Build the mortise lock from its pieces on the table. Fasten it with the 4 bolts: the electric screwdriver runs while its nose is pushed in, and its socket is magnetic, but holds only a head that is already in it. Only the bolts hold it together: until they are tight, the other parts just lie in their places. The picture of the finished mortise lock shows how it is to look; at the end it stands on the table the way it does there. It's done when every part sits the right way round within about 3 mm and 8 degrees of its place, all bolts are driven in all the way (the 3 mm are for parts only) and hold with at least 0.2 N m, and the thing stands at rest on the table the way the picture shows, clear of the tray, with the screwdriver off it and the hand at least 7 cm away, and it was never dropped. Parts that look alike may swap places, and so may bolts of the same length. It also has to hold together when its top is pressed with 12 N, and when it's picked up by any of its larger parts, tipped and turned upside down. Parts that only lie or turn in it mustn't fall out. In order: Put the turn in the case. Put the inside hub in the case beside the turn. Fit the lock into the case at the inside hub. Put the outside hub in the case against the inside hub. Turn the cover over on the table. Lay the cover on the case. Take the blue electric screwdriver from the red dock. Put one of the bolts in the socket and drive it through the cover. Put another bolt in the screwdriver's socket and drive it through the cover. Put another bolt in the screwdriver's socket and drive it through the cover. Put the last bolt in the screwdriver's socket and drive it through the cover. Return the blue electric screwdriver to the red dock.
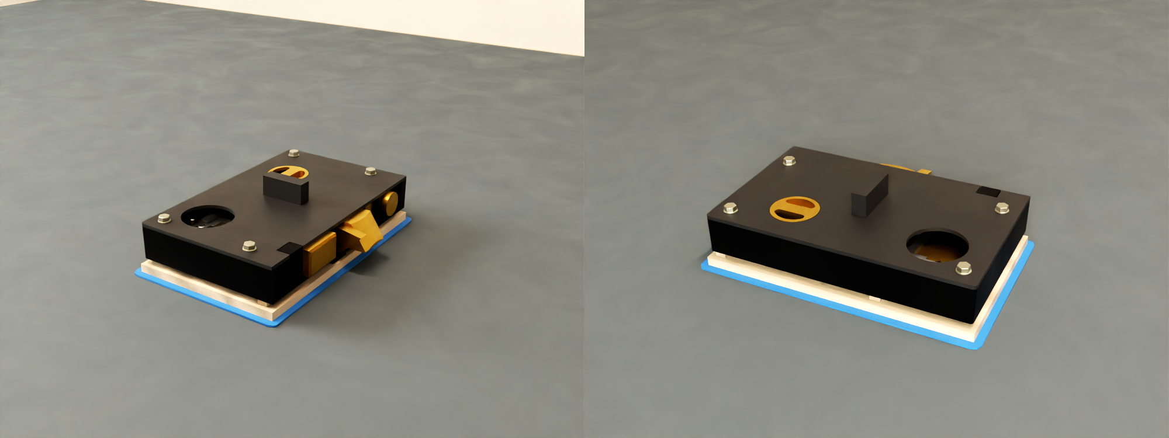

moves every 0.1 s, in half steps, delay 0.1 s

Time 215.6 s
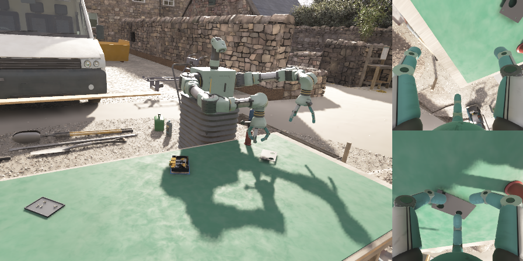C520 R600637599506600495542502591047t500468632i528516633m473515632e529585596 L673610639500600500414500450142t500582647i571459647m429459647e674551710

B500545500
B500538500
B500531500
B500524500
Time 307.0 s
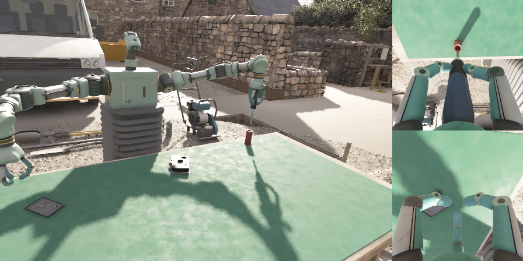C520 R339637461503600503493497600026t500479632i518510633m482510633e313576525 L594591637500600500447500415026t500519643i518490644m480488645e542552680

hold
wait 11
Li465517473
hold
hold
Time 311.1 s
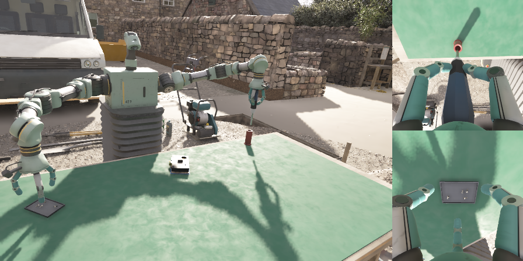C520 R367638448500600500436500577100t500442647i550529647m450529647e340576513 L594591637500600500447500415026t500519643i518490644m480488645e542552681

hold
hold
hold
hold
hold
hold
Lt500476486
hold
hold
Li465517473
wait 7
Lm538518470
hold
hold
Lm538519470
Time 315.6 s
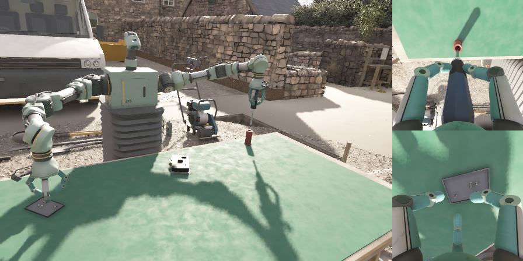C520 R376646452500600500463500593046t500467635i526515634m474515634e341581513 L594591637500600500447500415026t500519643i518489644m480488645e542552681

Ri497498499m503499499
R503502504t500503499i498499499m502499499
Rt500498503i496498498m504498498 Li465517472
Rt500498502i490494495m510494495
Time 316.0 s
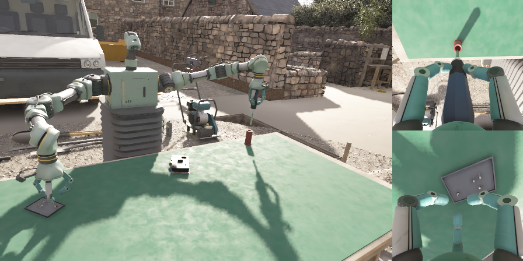C520 R377647453500600500469500595038t500473633i523513632m477514632e341582513 L594591637500600500447500415026t500519643i518489644m480488645e542552681

Rt500501499i499500500m501499500
Rt500503498
hold
hold
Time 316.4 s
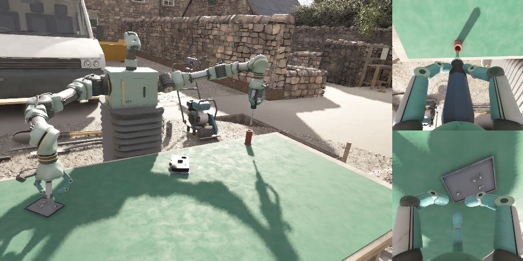C520 R377647453500600500469500595035t500474633i522513632m479512632e341582513 L594591637500600500447500415026t500519643i518489644m480488645e542552681

Ri501500501m499501501
Lm538520470
hold
hold
hold
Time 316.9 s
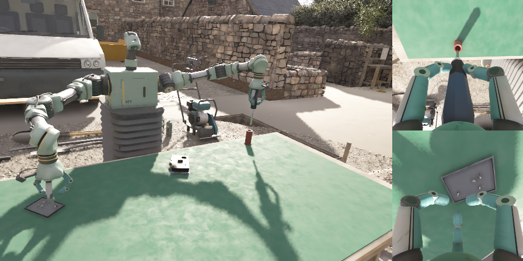C520 R377647453500600500469500595036t500474633i522513633m478513633e341582513 L594591637500600500447500415026t500519643i518489644m480488645e542552681

Lm538519470
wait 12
Li465518472
hold
hold
hold
hold
hold
hold
hold
hold
hold
hold
hold
Rt500501500i499499500m501499500
R498502502t500501499i499499499m501499499
R496510501t500503498i496498498m504497498
R496522501t500504499i496498498m504497498
R496536501t500503499i496498498m504498498
R496542503t500502500i497498499m503499499
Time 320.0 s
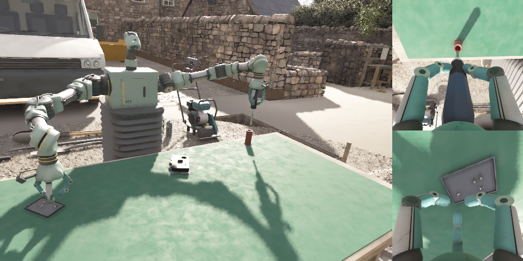C520 R377649453500600500469500595028t500478631i519511631m481510631e341584514 L594591637500600500447500415026t500519643i518489644m480488645e542552681

R496540503t500502499m502499499
R494532503i498499500m502499500
R496524501t500502500i498499500m502499500
R496516501
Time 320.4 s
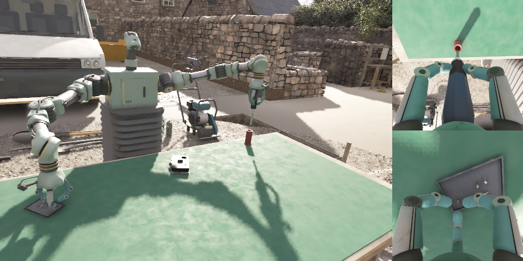C520 R377656453500600500469500595022t500480631i516509630m484509630e342587514 L594591637500600500447500415026t500519643i518489644m480488645e542552681

R498510500t500502500i498499500m502499500
Rt500502500i498499500m502499500
Rt500502500i498499500m502499500
Rt500502500i498499500m502499500
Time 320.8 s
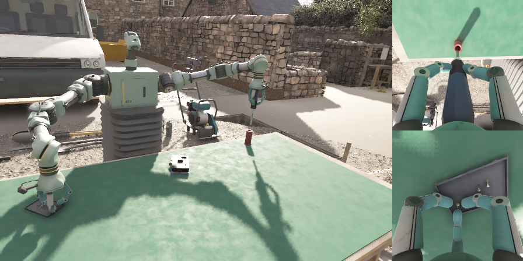C520 R377659453500600500469500595017t500482631i514508630m486508630e343588514 L594591637500600500447500415026t500519643i518489644m480488645e542552681

Rt500502500
Rt500502500i498499500m502499500
Rt500502500
Rt500502500i498499500m502499500
Rt500502500m502499500
Rt500502500i498499500
Rt500502500m502499500
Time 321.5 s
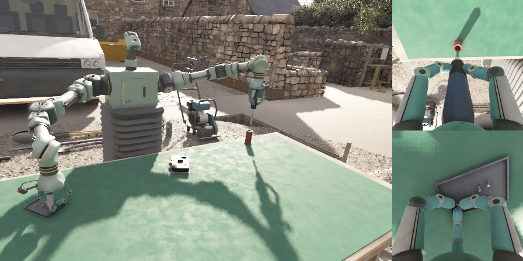C520 R377658453500600500469500595008t500487631i510506630m490506630e343588514 L594591637500600500447500415026t500519643i518489644m480488645e542552681

Rt500502500i498499500
Rm502499500
Rt500502499i498499499m502499499
hold
Rt500502500i498499500m501499500
Rm501499500
Rm501499500
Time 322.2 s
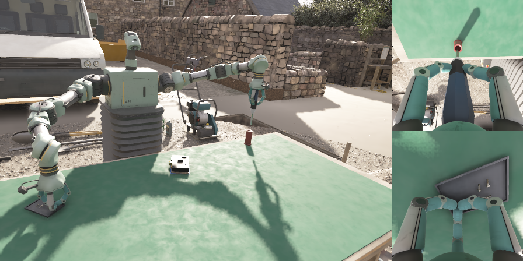C520 R377658453500600500469500595002t500490631i508504630m492504630e343588514 L594591637500600500447500415026t500519643i518489644m480488645e542552681

Rt500501500i499499500
Rt500501500i498499500m502499500
hold
Rt500502500i498499499
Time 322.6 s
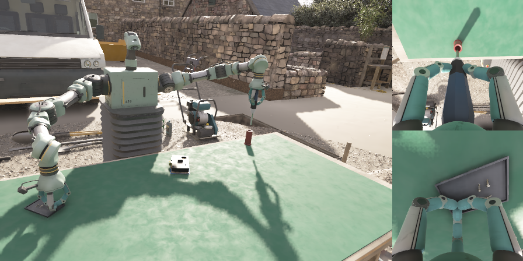C520 R377658453500600500469500595001t500491631i507504631m493504631e343588514 L594591637500600500447500415026t500519643i518489644m480488645e542552681

Rm503499499
Ri497499498 Lt500477487
Rt500502499i497498498
hold
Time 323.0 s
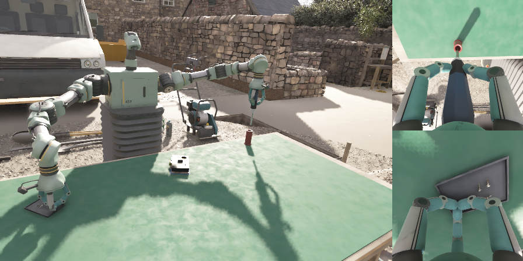C520 R377658453500600500469500595000t500491631i507504631m493504631e343588514 L594591637500600500447500415026t500519644i518489644m480488645e542552681

hold
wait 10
R496498501500496500500
R491498498500486500500
R486500492500470500500
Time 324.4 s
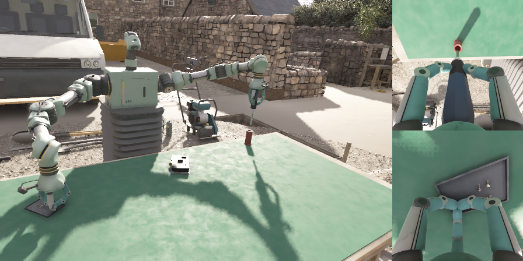C520 R377658453500600500468500595000t500491631i507504631m493504631e343588514 L594591637500600500447500415026t500519644i518489644m480488645e542552681

R481500485500454498500
R476500482500444498500
R474502480500440500500m503498498
R479502484500448500500
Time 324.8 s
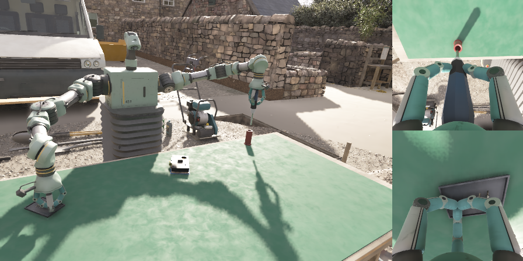C520 R374658450500600500444500583000t500491631i507504631m493504631e345587513 L594591637500600500447500415026t500519644i518489644m480488645e542552681

R484502489500460500500 Lm539518469
R489502494500476500500t500501499i498499499m501499499
Rt500500499i500501500m500500501
Rt500498500i501501500m498501500 Lm538519470
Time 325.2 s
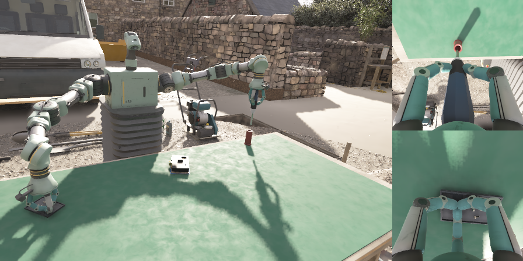C520 R372659448500600500426500567001t500491631i507504631m493504630e347587513 L594591637500600500447500415026t500519644i518490644m481487645e542552681

Rt500497500i503502500m497502501
hold
Rt500499500i501500500m499501501 Lm537520470
Rt500496501i503502501m495503502
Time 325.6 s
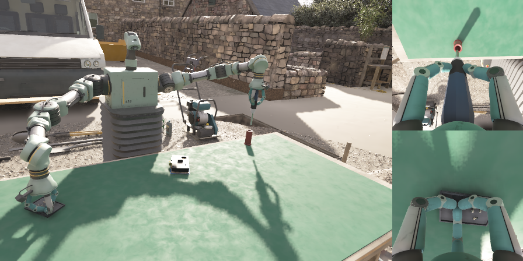C520 R372659447500600500426500567006t500488631i510506631m492505630e347587513 L594591637500600500447500415026t500519644i518490644m481487645e542552680

Ri504502501m493504503
Rm493505503
Rm494504503
R497498505
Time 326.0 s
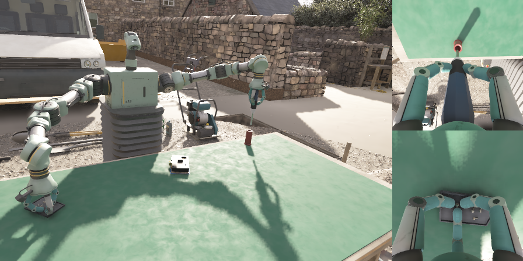C520 R372659448500600500426500567015t500485632i513507632m486508632e347587513 L594591637500600500447500415026t500519644i518490644m480487645e542552681

R500496508m500499500
R500494512m501499500
R501494516m502499499
R501494516
